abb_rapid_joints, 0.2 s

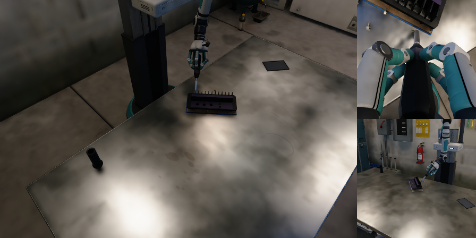R joints -20 53 137 -118 46 -50, 417 -42 127, 40 -53 -74, -91 -29 -29, 27, tips 0 -20 144, 20 -6 145, 13 17 145, -13 18 145, -21 -6 145. Torso joints 832. Base. Camera 1103 -917 973, -45 47 -76, 73 69 -1
MoveAbsJ [-19.6,53.3,137.4,-118.0,46.0,-50.2], vmax, fine, tool0;
g_MoveTo 26.5;
Set_thumb [0.0,-19.7,144.5];
Set_index [19.8,-6.0,144.5];
Set_middle [12.6,17.4,144.8];
Set_ring [-13.3,18.4,144.7];
Set_little [-20.5,-5.9,144.6];
Set_torso [832.2];
Set_base [0.0,0.0,0.0];

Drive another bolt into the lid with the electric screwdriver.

MoveAbsJ [-20.3,53.3,137.2,-117.1,45.8,-50.4], vmax, fine, tool0;
g_MoveTo 11.3;
Set_thumb [-1.0,0.3,132.4];
Set_index [-13.2,17.0,112.5];
Set_middle [-12.3,-15.0,109.7];
Set_ring [19.6,-8.0,111.0];
Set_little [7.5,0.3,126.6];
